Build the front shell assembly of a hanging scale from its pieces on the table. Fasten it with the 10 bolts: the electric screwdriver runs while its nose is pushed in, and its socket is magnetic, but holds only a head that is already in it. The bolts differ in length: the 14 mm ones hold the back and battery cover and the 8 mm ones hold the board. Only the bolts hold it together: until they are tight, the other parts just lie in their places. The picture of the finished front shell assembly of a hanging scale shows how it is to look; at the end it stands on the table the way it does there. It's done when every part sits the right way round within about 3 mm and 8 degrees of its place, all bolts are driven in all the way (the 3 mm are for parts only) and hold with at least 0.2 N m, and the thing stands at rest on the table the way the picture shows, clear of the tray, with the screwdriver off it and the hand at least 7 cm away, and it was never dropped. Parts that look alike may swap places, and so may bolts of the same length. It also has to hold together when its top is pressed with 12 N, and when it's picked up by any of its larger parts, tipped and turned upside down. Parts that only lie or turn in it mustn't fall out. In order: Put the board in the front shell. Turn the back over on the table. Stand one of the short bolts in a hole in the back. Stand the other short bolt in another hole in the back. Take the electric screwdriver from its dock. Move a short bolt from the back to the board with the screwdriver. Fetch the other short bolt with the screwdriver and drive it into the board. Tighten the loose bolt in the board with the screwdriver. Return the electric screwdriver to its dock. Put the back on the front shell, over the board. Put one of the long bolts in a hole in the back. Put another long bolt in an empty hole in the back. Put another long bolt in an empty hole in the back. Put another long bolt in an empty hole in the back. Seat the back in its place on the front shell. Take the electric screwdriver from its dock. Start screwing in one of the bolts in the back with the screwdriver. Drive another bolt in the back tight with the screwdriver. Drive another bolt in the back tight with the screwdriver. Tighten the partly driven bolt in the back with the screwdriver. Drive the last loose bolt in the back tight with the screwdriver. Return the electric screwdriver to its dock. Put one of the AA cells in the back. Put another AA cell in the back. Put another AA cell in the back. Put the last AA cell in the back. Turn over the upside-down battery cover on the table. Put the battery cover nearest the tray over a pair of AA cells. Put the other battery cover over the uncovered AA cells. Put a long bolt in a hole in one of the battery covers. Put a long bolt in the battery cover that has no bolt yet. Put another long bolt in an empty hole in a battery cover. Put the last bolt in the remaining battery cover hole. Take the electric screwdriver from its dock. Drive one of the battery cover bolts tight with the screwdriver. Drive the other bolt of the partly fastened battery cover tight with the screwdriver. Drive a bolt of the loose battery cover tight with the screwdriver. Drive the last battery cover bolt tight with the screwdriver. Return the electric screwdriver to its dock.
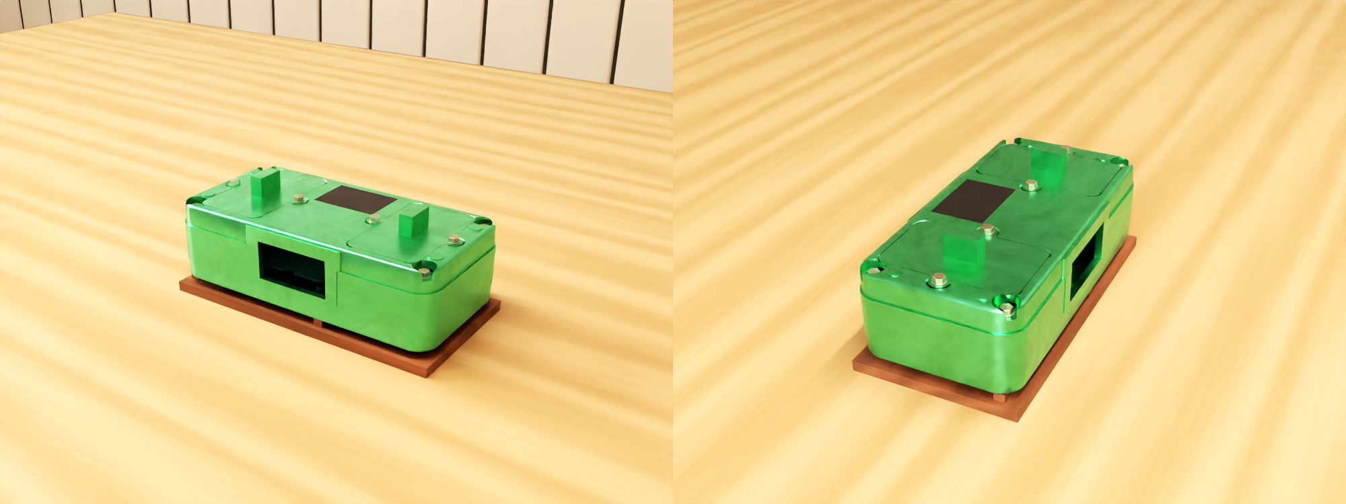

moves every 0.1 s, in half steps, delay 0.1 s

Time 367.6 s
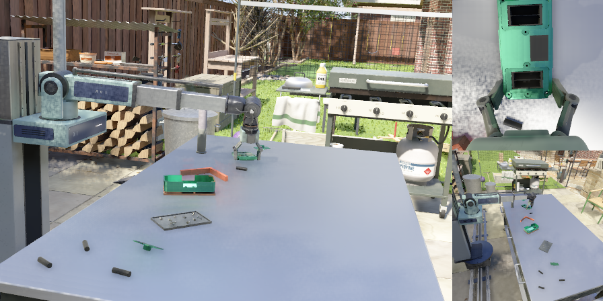C513 R527635793497597526599499516083e504579779

R501508503
R499508502
R499506502
R500506500
R500508500
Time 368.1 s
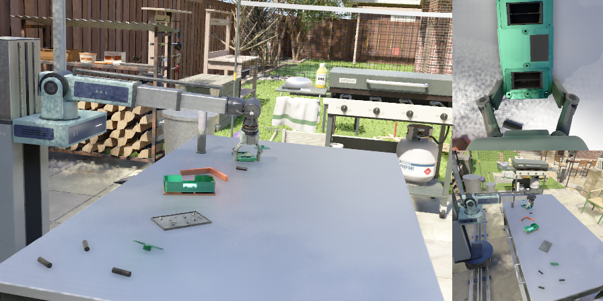C513 R527637793497597526599499516083e504580779

R500508500
R500508500
R499508502
R499508502
hold
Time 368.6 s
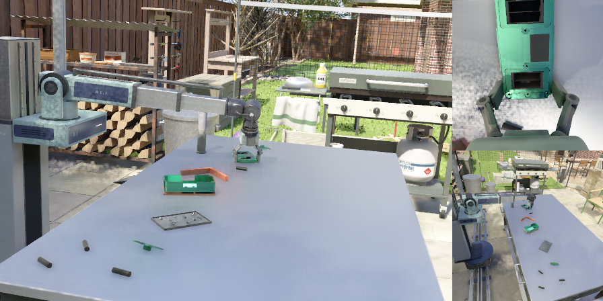C513 R527638793497597526599499516083e504581779

hold
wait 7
R500502500498500499514
R500502500498500499512
hold
hold
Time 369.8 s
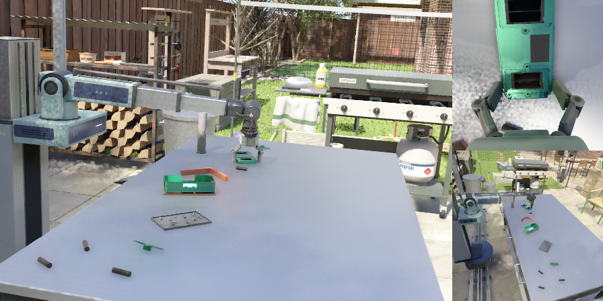C513 R527639793497597526599499516096e504582779

hold
hold
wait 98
R500498500
R500492500
R500482500
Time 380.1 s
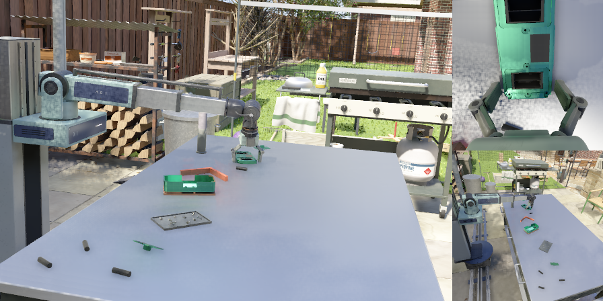C513 R527639793498597525599498516095e504582779

R500466500
R500452500
R498450492500494500500
R493454481500488500500
R484466460497478501500
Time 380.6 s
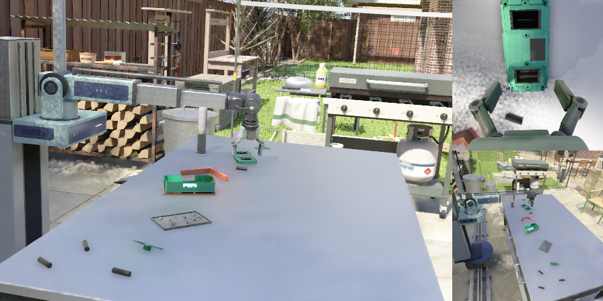C513 R527631792497597525599498517095e504576779

R477472438497466501460
R466478414496454499460
R461482394497442498460
R454486382497436498500
R454490375494432498460
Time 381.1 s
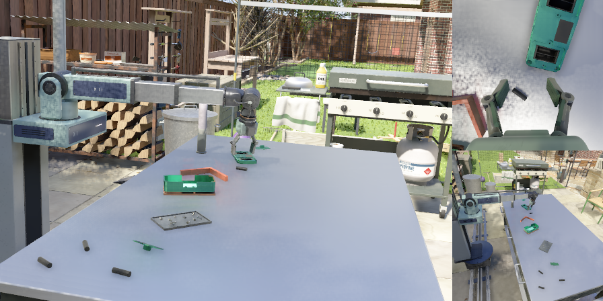C513 R521626777491597521589498545057e502570769

R454492375495432497460
R456492376495430497475
R455492373495430497500
R455492373495430497500
R457494374496430495500
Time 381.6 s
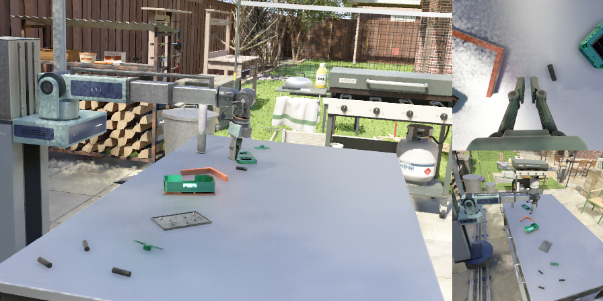C513 R512624750486598511556498583011e497568751

R457494374496430495500
R457494374496430495500
R455494373496430495500
R455494373499430494500
R457496374499430494500
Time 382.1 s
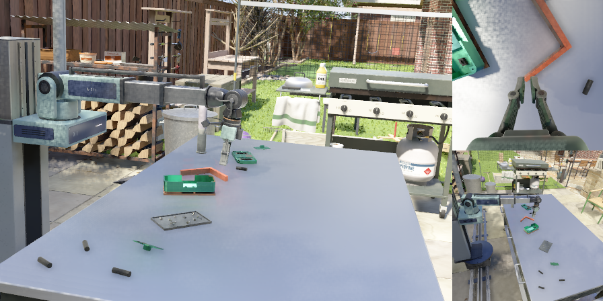C513 R503623724487599501509500600011e489567733

R457496374499430494500
R456496376501430496500
R454496375501430496500
R454498375501430496500
R454498375502432494500
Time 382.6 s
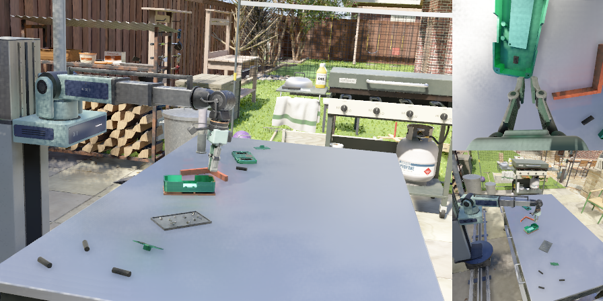C513 R493622697492600496459500591011e478566713

R456498376503432495500
R456498376503430495500
R456498376502430497500
R456500376502430497500
R457502374504430498500
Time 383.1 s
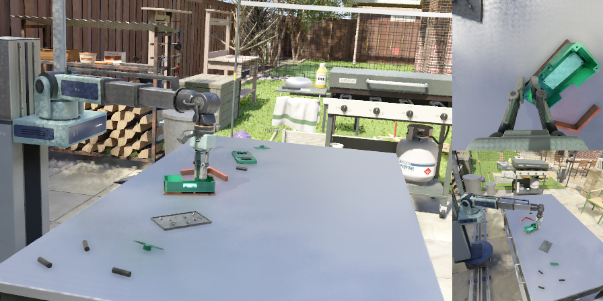C513 R484621671498600495420501561011e468565691

R457504374504430498500
R456504376504430498500
R455506378504432498500
R457510382506432499500
R460514391504438501500
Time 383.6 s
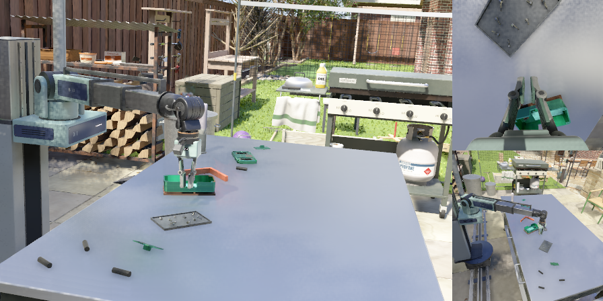C513 R475622644501600497401502515011e459566666

R466518404504446501500
R474522427503460499500
R481526449503472499500
R489528471500484500500
R495526487
